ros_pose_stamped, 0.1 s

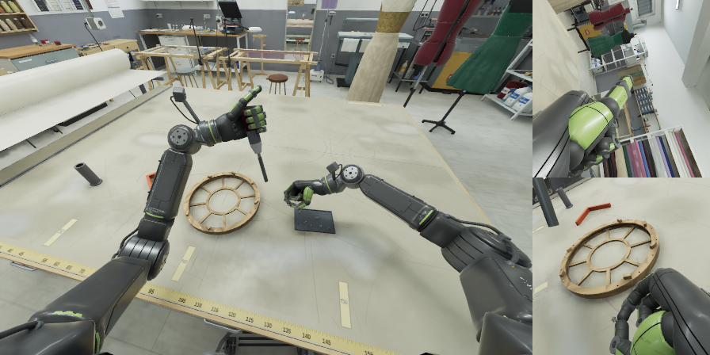R 459 -77 866, -55 59 -60, 79 59 -14, 0, tips 17 41 105, 19 53 107, 6 45 62, -10 43 56, -22 42 51. L 513 -8 1177, -36 -86 35, -89 44 16, 0, tips 65 -95 79, 23 -33 65, 5 -32 66, -11 -31 67, -29 -45 76. Base. Head 0 45. Camera 105 -1 1365, 70 0 -71, 0 -100 0
right_pose: {position: {x: 0.4587, y: -0.0771, z: 0.8655}, orientation: {x: -0.430, y: -0.783, z: -0.142, w: 0.426}}
right_gripper: {position: 0.0000}
right_thumb: {thumb_x: 0.0175, thumb_y: 0.0406, thumb_z: 0.1055}
right_index: {index_x: 0.0190, index_y: 0.0530, index_z: 0.1073}
right_middle: {middle_x: 0.0061, middle_y: 0.0448, middle_z: 0.0622}
right_ring: {ring_x: -0.0099, ring_y: 0.0432, ring_z: 0.0557}
right_little: {little_x: -0.0216, little_y: 0.0416, little_z: 0.0512}
left_pose: {position: {x: 0.5129, y: -0.0076, z: 1.1772}, orientation: {x: 0.356, y: -0.447, z: 0.394, w: 0.720}}
left_gripper: {position: 0.0000}
left_thumb: {thumb_x: 0.0652, thumb_y: -0.0953, thumb_z: 0.0794}
left_index: {index_x: 0.0225, index_y: -0.0331, index_z: 0.0654}
left_middle: {middle_x: 0.0050, middle_y: -0.0315, middle_z: 0.0664}
left_ring: {ring_x: -0.0111, ring_y: -0.0310, ring_z: 0.0666}
left_little: {little_x: -0.0285, little_y: -0.0447, little_z: 0.0755}
base: {forward: 0.0000, left: 0.0000, turn_left: 0.000}
head: {pan: 0.001, tilt: 0.787}

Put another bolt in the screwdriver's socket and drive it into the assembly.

right_pose: {position: {x: 0.4547, y: -0.0679, z: 0.8688}, orientation: {x: -0.487, y: -0.723, z: -0.194, w: 0.450}}
right_gripper: {position: 0.0006}
right_thumb: {thumb_x: 0.0178, thumb_y: 0.0456, thumb_z: 0.1025}
right_index: {index_x: 0.0200, index_y: 0.0474, index_z: 0.1041}
right_middle: {middle_x: 0.0061, middle_y: 0.0449, middle_z: 0.0622}
right_ring: {ring_x: -0.0101, ring_y: 0.0427, ring_z: 0.0562}
right_little: {little_x: -0.0210, little_y: 0.0412, little_z: 0.0514}
left_pose: {position: {x: 0.5130, y: -0.0069, z: 1.1772}, orientation: {x: 0.358, y: -0.448, z: 0.393, w: 0.719}}
left_thumb: {thumb_x: 0.0642, thumb_y: -0.0962, thumb_z: 0.0792}
left_index: {index_x: 0.0224, index_y: -0.0359, index_z: 0.0607}
left_middle: {middle_x: 0.0050, middle_y: -0.0361, middle_z: 0.0603}
left_ring: {ring_x: -0.0117, ring_y: -0.0342, ring_z: 0.0614}
left_little: {little_x: -0.0288, little_y: -0.0450, little_z: 0.0740}
base: {forward: 0.0001, left: 0.0000, turn_left: 0.000}
